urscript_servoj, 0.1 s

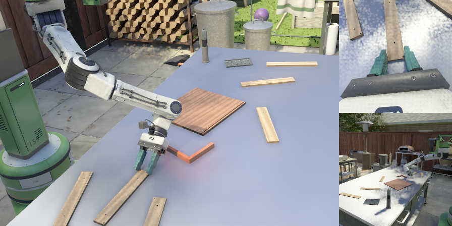R joints 39 77 -118 70 -134 98 136, 827 -225 781, -4 -82 -58, -100 5 0, 42. Torso joints 414. Base. Camera 1424 -1019 1559, -44 75 -50, 89 45 -10
servoj([0.6864, 1.3498, -2.0642, 1.2259, -2.3403, 1.7101, 2.3816])
rq_move(142)
set_torso([0.414])
set_base([0.000, 0.000, 0.0000])

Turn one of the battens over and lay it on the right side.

servoj([0.6970, 1.3655, -2.0610, 1.2528, -2.3352, 1.7162, 2.3839])
rq_move(160)
set_base([0.000, 0.000, -0.0003])
